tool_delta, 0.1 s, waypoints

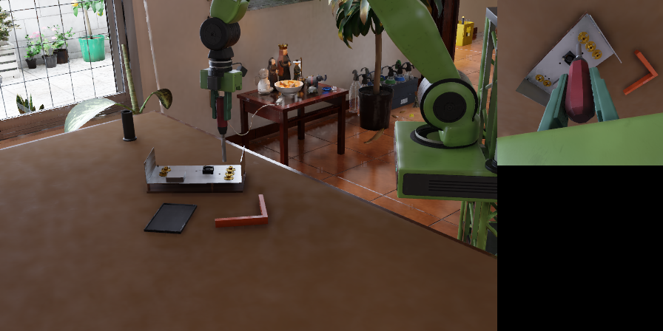R -99 539 1606, -4 100 -7, 86 0 -51, 28. Base. Camera 725, -2 39 92, 100 4 0

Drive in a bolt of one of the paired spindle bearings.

R454445484500501500472 B500500500
